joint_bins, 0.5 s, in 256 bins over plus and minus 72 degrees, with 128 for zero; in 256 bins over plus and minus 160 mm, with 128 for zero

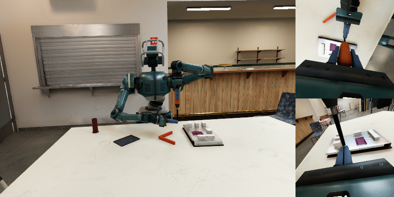R joints 39 20 -54 89 -72 45 -67, 448 104 94, -1 98 -19, 100 0 -1, 2. L joints 108 31 -88 96 -74 100 -27, 449 112 266, 0 0 -100, -100 5 0, 34. Torso joints 318. Base. Camera 1565 -147 467, -98 6 -18, 6 100 -4

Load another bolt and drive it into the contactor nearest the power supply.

128 128 128 128 128 128 128 0 128 128 128 128 128 128 128 1 128 128 128 128
